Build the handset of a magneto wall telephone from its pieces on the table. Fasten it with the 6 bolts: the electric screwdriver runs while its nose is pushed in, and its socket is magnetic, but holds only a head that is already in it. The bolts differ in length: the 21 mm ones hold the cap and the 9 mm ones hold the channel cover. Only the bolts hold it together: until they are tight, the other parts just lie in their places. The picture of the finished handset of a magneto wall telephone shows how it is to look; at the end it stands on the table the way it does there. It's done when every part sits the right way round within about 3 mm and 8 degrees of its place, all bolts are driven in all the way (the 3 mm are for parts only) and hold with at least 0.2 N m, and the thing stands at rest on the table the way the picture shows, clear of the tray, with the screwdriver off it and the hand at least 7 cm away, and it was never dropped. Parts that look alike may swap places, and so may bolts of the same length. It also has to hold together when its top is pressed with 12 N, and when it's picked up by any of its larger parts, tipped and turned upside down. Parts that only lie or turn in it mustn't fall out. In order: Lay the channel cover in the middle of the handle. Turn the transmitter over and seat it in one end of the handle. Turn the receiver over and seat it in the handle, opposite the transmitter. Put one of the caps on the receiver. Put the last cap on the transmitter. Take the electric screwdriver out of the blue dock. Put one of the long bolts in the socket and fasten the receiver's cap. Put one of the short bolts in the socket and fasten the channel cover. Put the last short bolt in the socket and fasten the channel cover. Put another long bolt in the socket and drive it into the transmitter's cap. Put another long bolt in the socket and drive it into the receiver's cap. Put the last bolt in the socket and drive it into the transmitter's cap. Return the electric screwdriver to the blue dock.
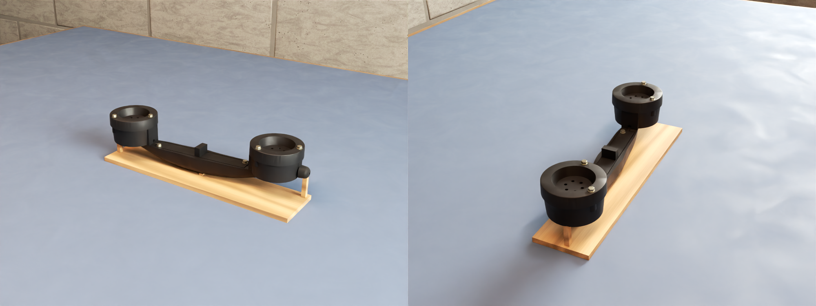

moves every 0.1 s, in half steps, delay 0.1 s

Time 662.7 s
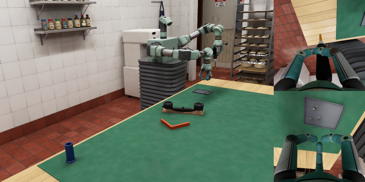C517 R646640768500600500451500587011t500486632i512507633m488507633e589576726 L689597834499600499467499406029t500491637i495483643m459503643e679537904

R489576481500502500500
R490560485
R492548489500502498500
R493528493
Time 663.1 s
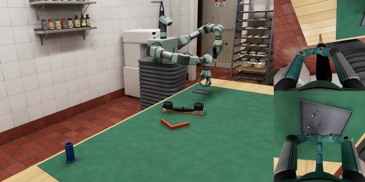C517 R644654764499600500452500588011t500486632i512507633m488507633e587584725 L689597834499600499467499406029t500491637i495483643m459503643e679537904

hold
hold
hold
hold
hold
